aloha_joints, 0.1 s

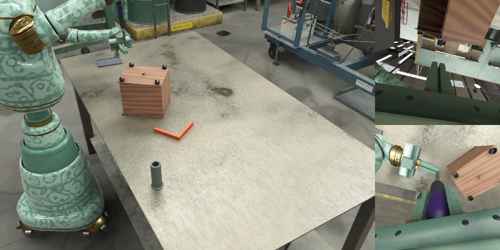R joints 116 0 -96 69 148 -113 75, 481 41 1166, 0 0 -100, 50 -87 0, 30. L joints 37 26 -37 77 148 -83 115, 477 48 986, -8 -100 -4, 100 -8 0, 3. Torso joints 369. Base. Camera 7 -1523 1711, 37 71 -59, 88 -47 -1
[0.643, 0.446, -0.638, 1.337, 2.591, -1.442, 2.010, 0.02, 2.020, 0.007, -1.670, 1.208, 2.582, -1.968, 1.316, 0.27, 0.369, 0.000, 0.000, 0.000]

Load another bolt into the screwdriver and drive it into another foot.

[0.652, 0.451, -0.638, 1.341, 2.594, -1.442, 2.021, 0.05, 2.022, 0.007, -1.670, 1.208, 2.584, -1.970, 1.317, 0.00, 0.369, 0.000, 0.000, 0.000]
